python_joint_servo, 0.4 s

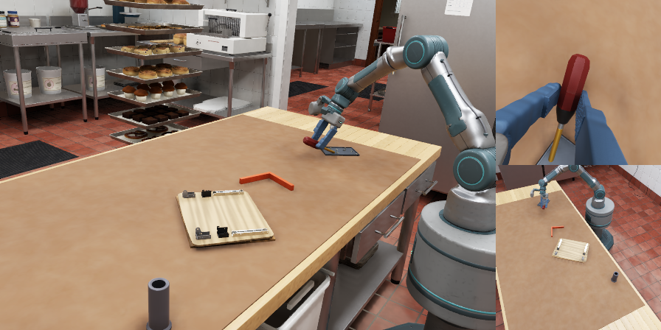R joints 24 38 88 37 53 65, 664 -146 61, 29 40 -87, 91 -38 12, 30. Torso joints 6. Base. Camera -102 1409 609, 53 -77 -36, -81 -59 7
arm.servo_j([0.410, 0.663, 1.534, 0.646, 0.921, 1.138])
arm.gripper.move(0.030)
torso.move(0.006)
base.move(0.000, 0.000, 0.000)

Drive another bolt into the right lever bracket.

arm.servo_j([0.426, 0.670, 1.526, 0.633, 0.940, 1.134])
arm.gripper.move(0.000)
